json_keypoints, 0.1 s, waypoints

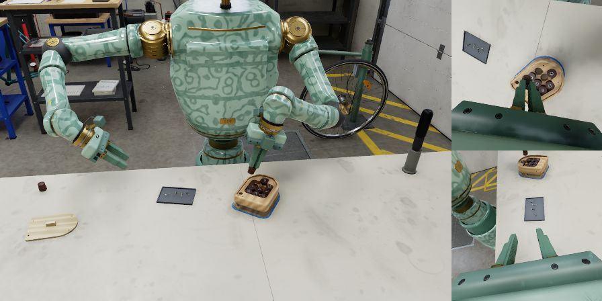R 377 -349 124, 1 74 -67, 100 0 1, 38. L 430 51 122, 0 -29 -96, 0 96 -29, 7. Camera 1355 -145 756, -84 10 -53, 11 99 0
{"right": {"points": [376.0, -437.9, 204.9, 347.8, -348.7, 124.3, 406.1, -349.0, 124.6]}, "left": {"points": [429.3, 86.3, 236.9, 429.7, 64.2, 118.1, 429.6, 38.2, 126.1]}}

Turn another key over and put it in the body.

{"right": {"points": [368.5, -474.3, 212.4, 339.8, -399.7, 118.2, 398.1, -399.7, 118.6]}, "left": {"points": [433.4, 79.2, 232.0, 432.9, 81.7, 111.3, 432.8, 56.2, 113.5]}}
